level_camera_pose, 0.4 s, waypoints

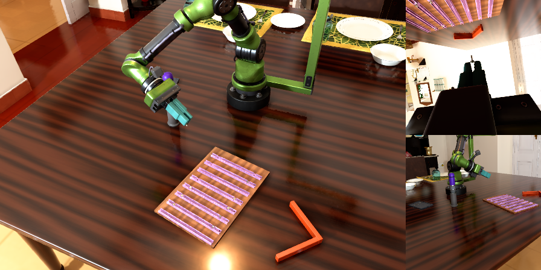R -77 626 754, 68 49 -54, 63 0 78, 5. Camera 819, -3 68 74, 100 4 0
R481657438568549446563500578005

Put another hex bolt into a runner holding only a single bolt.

R485683425575536444559500580005
